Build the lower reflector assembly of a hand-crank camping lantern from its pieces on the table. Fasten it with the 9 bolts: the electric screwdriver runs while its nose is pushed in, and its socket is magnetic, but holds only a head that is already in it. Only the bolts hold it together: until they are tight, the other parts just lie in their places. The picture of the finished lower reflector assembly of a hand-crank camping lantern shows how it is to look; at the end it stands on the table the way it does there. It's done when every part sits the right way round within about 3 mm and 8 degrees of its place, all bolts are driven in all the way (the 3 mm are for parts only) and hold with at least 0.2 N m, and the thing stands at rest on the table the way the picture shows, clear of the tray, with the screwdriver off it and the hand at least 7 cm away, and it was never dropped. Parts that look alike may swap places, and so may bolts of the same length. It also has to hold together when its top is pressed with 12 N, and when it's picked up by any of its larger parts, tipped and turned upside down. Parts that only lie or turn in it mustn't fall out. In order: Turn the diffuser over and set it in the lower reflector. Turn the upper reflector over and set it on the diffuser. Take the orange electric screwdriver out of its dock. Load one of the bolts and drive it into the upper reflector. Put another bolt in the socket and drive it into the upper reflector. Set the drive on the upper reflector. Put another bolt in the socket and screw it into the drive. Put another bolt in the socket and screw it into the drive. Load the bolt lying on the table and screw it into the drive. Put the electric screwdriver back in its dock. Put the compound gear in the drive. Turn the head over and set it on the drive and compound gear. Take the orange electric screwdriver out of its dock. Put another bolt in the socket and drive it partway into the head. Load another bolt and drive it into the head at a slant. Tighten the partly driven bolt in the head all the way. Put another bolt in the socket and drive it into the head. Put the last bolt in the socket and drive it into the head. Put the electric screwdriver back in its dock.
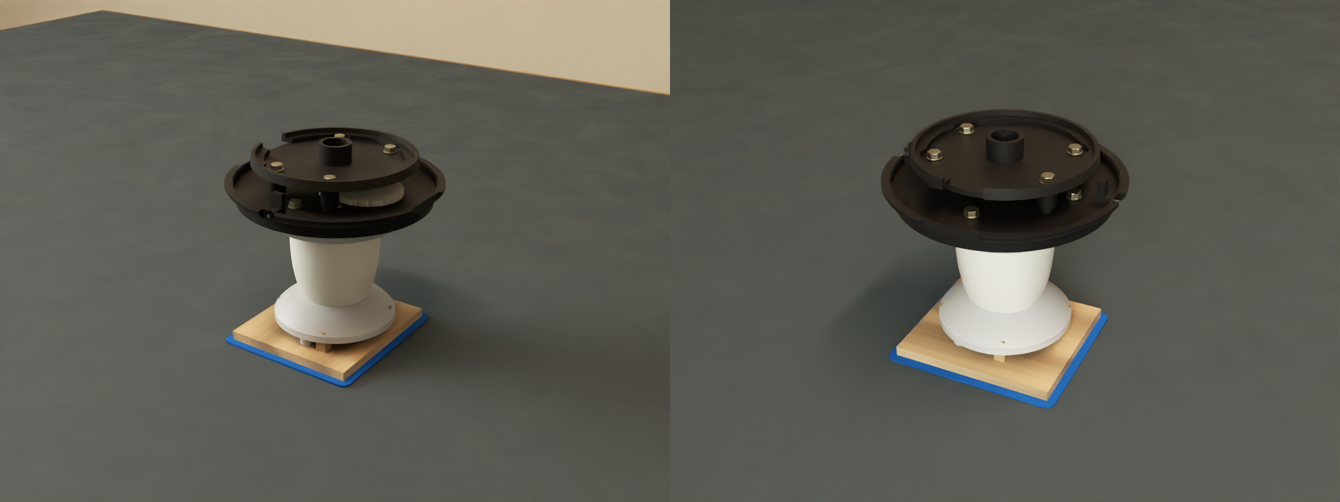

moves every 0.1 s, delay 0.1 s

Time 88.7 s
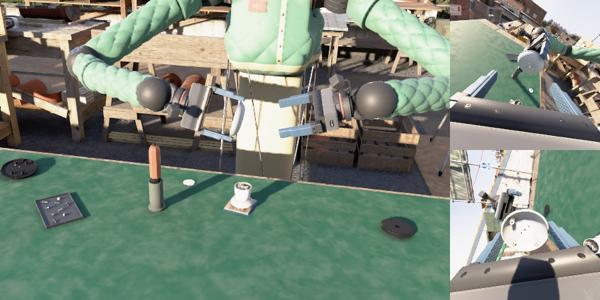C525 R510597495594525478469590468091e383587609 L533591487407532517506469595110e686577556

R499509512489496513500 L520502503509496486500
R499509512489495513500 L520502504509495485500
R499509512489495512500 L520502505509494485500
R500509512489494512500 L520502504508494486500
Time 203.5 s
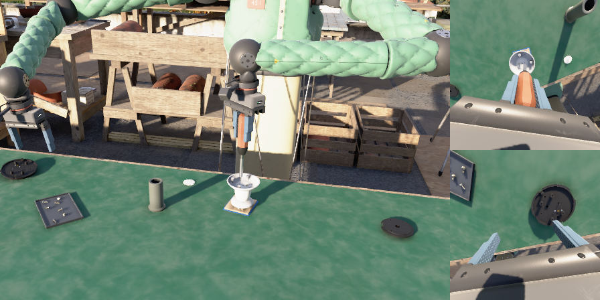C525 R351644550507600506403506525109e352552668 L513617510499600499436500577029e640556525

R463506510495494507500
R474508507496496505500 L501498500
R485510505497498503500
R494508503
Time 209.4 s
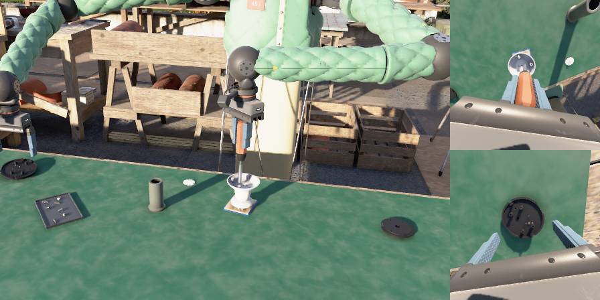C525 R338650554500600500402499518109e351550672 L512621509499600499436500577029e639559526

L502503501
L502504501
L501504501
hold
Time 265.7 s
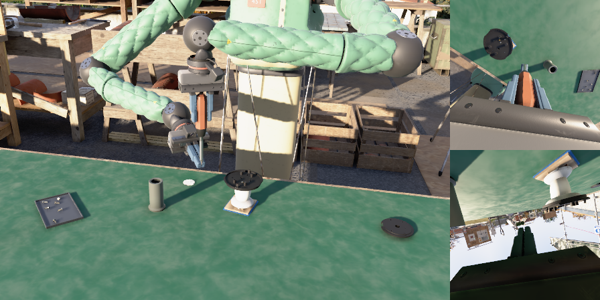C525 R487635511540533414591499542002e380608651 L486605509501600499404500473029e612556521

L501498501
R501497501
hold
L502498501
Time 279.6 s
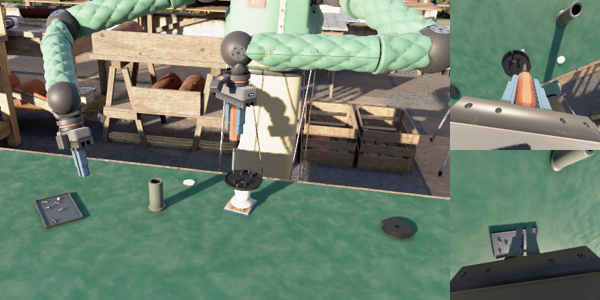C525 R402646508522595478566469432008e360565640 L507612512499600500437500577029e635553523

R470510498513513503500
R470511498512513503500
R471511498511513504500
R472513498511512504500
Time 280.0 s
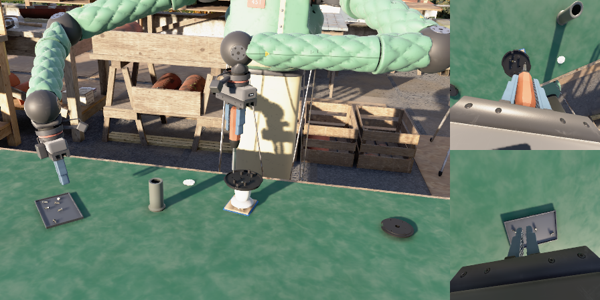C525 R388652507516598493552486416008e363567633 L508613512499600500437500577029e635553523

R477514499509509503500e513507474
R484515500506506502500
R491514499503504502500
R496511500
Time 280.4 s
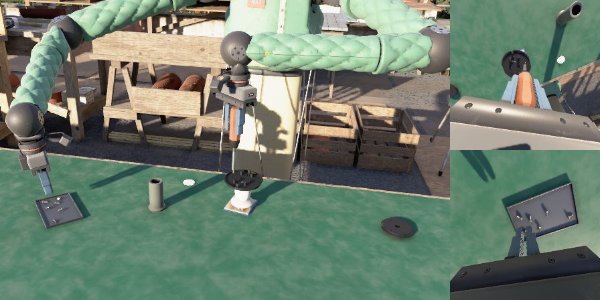C525 R379659506513599503541498409008e366569627 L507613512499600500437500577029e635553523

R500506501
R501503501
hold
hold
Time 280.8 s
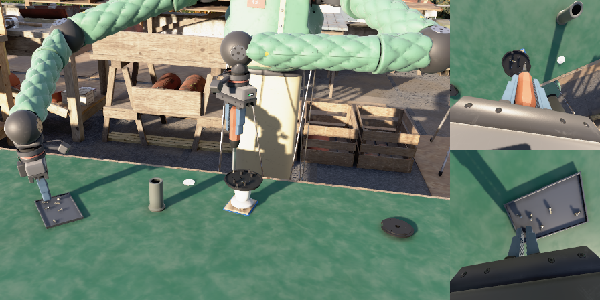C525 R378662506512599504540498409008e367570627 L508612512499600500437500577029e635553523

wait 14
L501499501
L500501500
L499503499
L500504500
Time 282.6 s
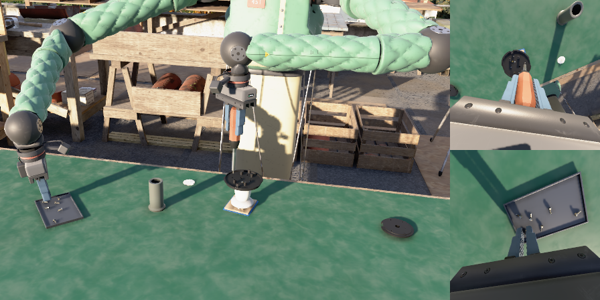C525 R378662506512599503540498409008e367570627 L507613511499600500437500577029e634553523

L501503501
L501501501
L501500501
L501500501
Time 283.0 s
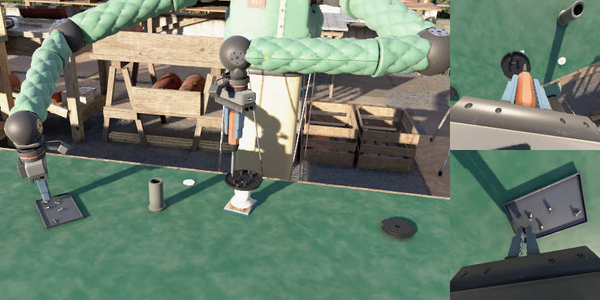C525 R378662506512599503540498409008e367570627 L507615511499600500437500577029e634554524

hold
L502499501
L502499502
L501499501
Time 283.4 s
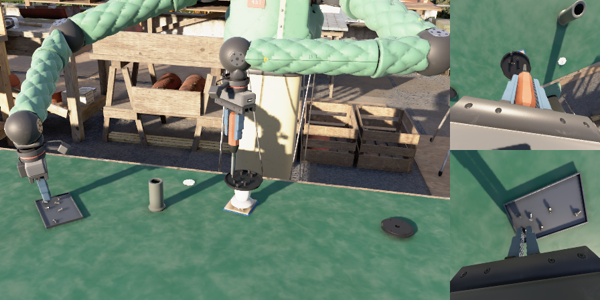C525 R378662506512599503540498409008e367570627 L507616511499600500437500577029e634555524

L501499501
hold
hold
hold
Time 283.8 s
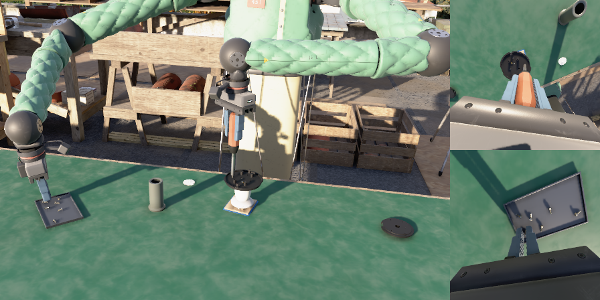C525 R378662506512599503540498409008e367570627 L507616511499600500437500577029e634555524

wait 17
L501499500
L500501499
L501501500
L503500501
L503499503
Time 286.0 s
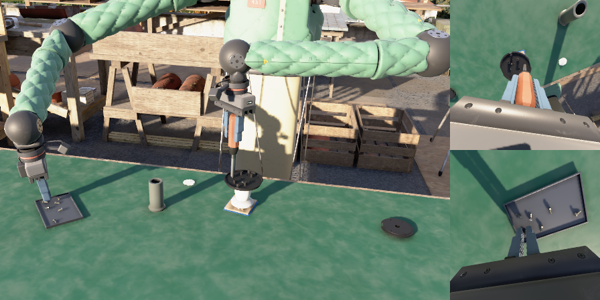C525 R378662506512599503540498409008e367570627 L507617511499600500437499577029e634555524

L502499504
L500499503
L499499501
L499499500
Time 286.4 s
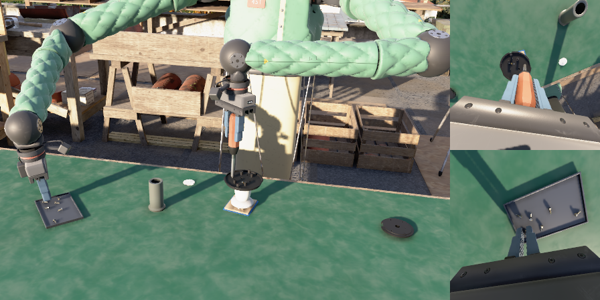C525 R378662506512599503540498409008e367570627 L507617511500600499437500577029e634555524

L500499500
L501499500
L503498500
L503499501
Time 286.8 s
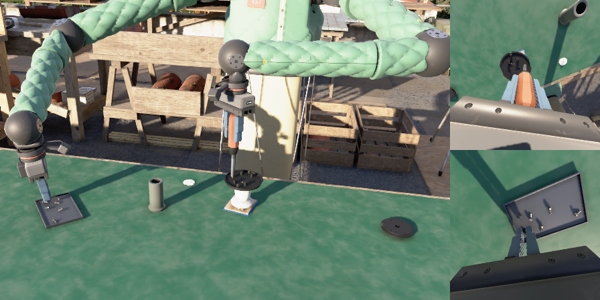C525 R378662506512599503540498409008e367570627 L507617511499600500437499577029e634555524

L502499502
L501499503
R501498501 L500499502500500500500
L499499501
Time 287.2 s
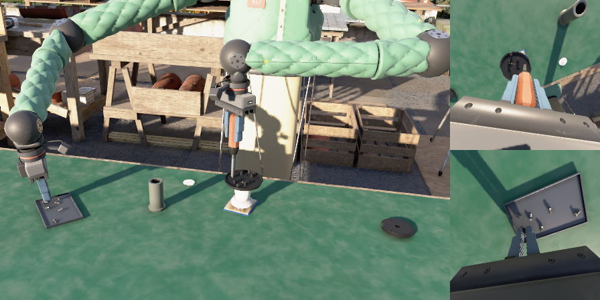C525 R378662506512599503540498409008e367570627 L507617511499600499437500577029e634555524

L500498500
hold
L502499500
hold
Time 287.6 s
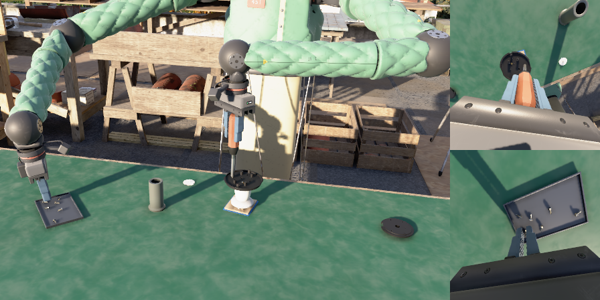C525 R378662506512599503540498409008e367570627 L507617511499600500437500577029e634555524

L502499501
L501499502
hold
L500499501
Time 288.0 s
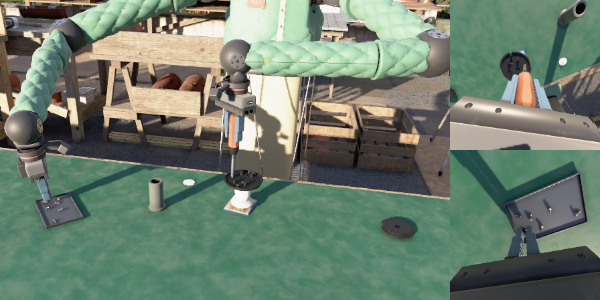C525 R378662506512599503540498409008e367570627 L507617511499600499437500577029e634556524

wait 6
L501500501
L501501501
L501503501
L501503501
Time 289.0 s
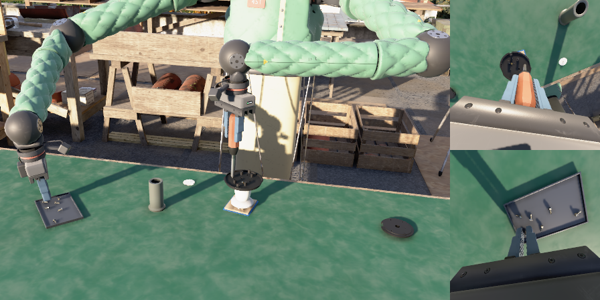C525 R378662506512599503540498409008e367570627 L507618511499600500437500577029e634556524

L501503500
hold
hold
hold
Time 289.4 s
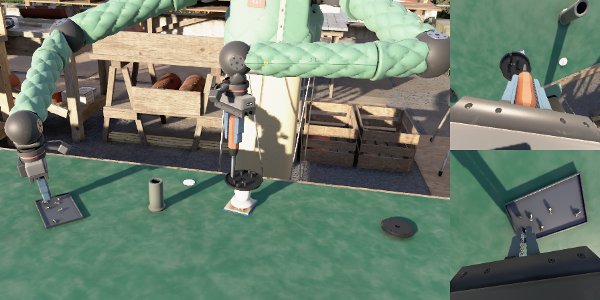C525 R378662506512599503540498409008e367570627 L507618511500600500437500577029e634556524

L501502501
hold
hold
hold
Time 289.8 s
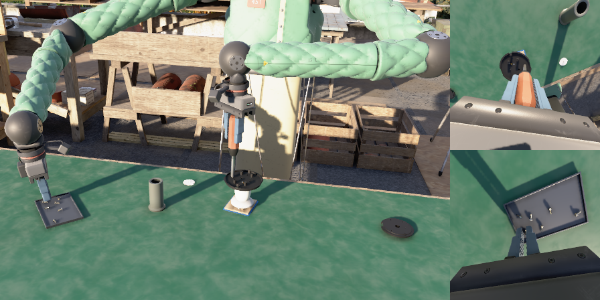C525 R378662506512599503540498409008e367570627 L507618511499600500437500577029e634556524

hold
hold
hold
hold
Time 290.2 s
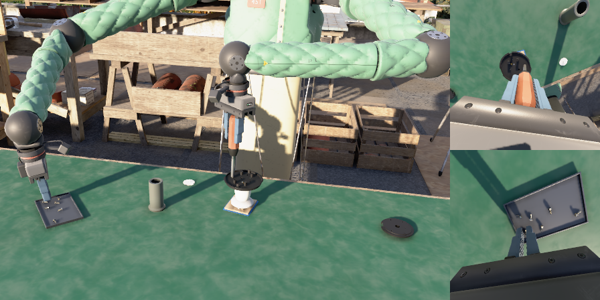C525 R378662506512599503540498409008e367570627 L507618511499600500437500577029e634556524

L501502501
hold
L501502501
hold
